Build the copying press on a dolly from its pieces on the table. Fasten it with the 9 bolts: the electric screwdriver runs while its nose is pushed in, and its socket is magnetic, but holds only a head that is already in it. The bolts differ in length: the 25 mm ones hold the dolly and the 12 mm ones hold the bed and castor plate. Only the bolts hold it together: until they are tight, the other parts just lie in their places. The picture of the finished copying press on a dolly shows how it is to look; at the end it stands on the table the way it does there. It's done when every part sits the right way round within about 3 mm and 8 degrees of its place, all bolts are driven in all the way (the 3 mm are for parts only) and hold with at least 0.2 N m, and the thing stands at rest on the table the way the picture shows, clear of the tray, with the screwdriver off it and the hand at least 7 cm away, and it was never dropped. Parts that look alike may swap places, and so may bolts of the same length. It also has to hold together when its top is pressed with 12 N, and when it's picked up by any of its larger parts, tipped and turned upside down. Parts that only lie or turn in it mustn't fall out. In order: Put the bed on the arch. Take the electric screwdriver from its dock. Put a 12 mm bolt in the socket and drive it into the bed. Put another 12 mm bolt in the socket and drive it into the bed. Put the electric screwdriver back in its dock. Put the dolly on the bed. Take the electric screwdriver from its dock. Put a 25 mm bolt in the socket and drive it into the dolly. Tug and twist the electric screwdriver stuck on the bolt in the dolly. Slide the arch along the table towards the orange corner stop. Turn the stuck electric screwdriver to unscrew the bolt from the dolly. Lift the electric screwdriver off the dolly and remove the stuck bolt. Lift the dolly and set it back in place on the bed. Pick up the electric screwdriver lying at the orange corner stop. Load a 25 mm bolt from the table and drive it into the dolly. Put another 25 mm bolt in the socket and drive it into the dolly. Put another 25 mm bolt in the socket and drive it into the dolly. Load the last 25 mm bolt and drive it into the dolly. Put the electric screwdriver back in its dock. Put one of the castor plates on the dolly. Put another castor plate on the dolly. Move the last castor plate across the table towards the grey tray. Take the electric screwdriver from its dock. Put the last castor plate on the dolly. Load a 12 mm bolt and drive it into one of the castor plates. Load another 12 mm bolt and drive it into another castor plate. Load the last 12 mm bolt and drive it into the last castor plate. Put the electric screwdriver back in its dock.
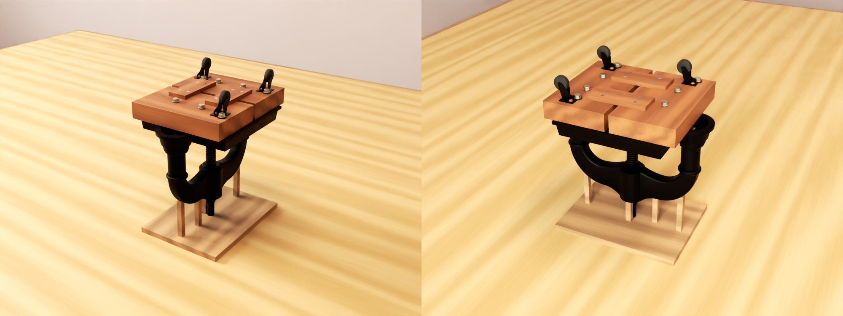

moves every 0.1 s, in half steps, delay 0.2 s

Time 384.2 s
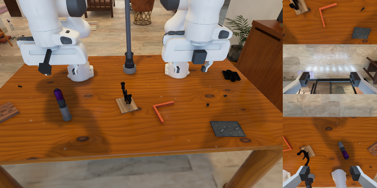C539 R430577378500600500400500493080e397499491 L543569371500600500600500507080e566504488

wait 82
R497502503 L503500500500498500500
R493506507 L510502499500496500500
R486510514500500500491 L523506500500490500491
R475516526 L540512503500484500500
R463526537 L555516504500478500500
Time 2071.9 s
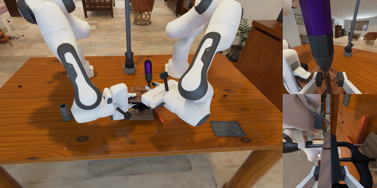C539 R495629406591500541500600500034e405533441 L512611410438498579579501562028e587537451

L499498501500522503500
L500500503501510501472
L499498501
hold
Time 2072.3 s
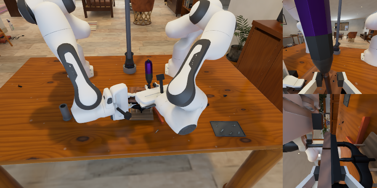C539 R495629406591500541500600500033e405533441 L512611410459497591591502541014e581547445

hold
hold
L500500500499494504500
L501500499499486504500
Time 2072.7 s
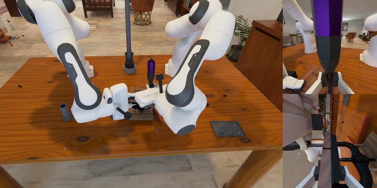C539 R495629406591500541500600500034e405533441 L512611410460497591591500540010e581547445

L499500499497474506500e531474517
L499500499497466506500
L499500499499460504500
L499502499497456503500
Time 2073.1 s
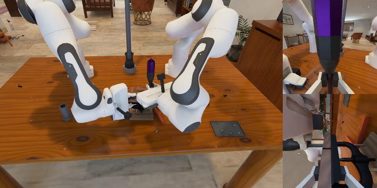C539 R495629406591500541500600500034e405533441 L512611410446496584584500554010e586542448

L501502499496458504500
L500502497496462501500
L501500499496462501500
L500500497496458501500
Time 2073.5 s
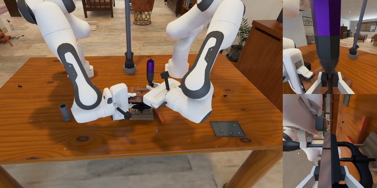C539 R495629406591500541500600500033e405533441 L511611410423496564564500577010e590532455

L501502499496462501500
L501502499496462501500
L501502496496458501500
L500502497496462499500
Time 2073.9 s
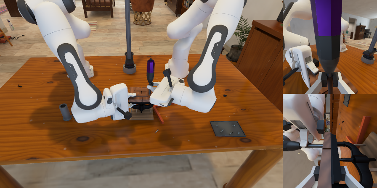C539 R495629406591500541500600500034e405533441 L511611410409496541541501591010e591526461

L500502497496462499500
L501500499496462499500
L501500499494462500500
L501500499496462499500
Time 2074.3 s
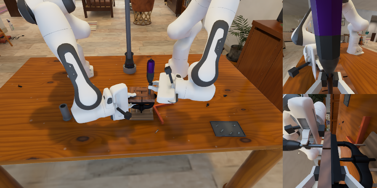C539 R495629406591500541500600500034e405533441 L511611409400496509509500600010e590516470

L500500497496462499500
L500500497496458499500
L499500499496460499500
L500500497494458500500
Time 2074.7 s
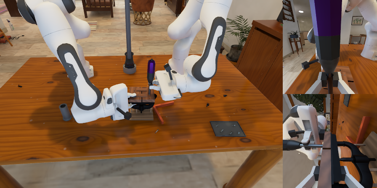C539 R495629406591500541500600500033e405533441 L511611409401496484483500599010e587512476

L501500499496460499500
L501500499496460499500
L501500499496466499500
L500500500496474499500
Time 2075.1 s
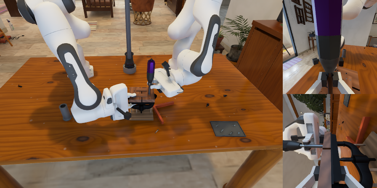C539 R495629406591500540500600500034e405533441 L511611409410497456456500590010e582507482

L500500500497486497500
hold
L500500500494500497500
hold
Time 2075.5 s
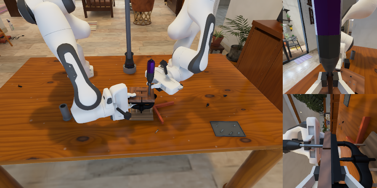C539 R495629406591500541500600500034e404533441 L511611409419497442442500581010e578505485

hold
hold
hold
hold
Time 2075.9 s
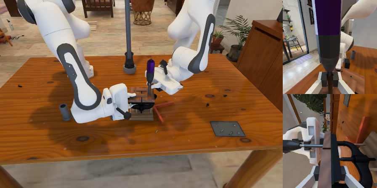C539 R495629406591500541500600500034e404533441 L511611408419497442442500581011e578505485

hold
hold
hold
hold
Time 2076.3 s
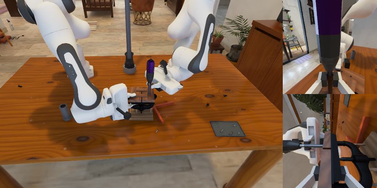C539 R495629406591500541500600500034e404533441 L511611409419497441441500581010e578505485

hold
hold
hold
hold
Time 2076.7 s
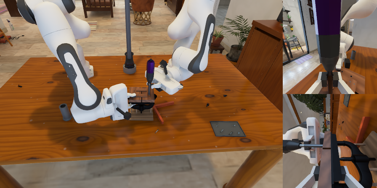C539 R495629406591500541500600500033e404533441 L511611408419497441441501581010e578505485

hold
hold
hold
hold
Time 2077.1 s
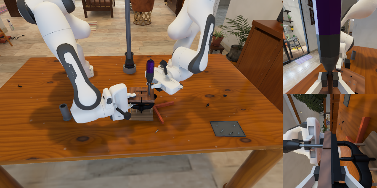C539 R495629406591500541500600500034e404533441 L511611409419497441441500581010e578505485

hold
hold
hold
hold
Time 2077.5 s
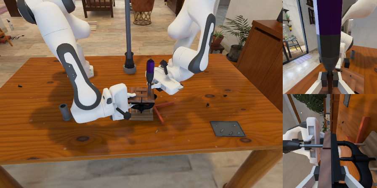C539 R495629406591500541500600500033e404533441 L511611408419497441441501581011e578505485

hold
hold
hold
hold
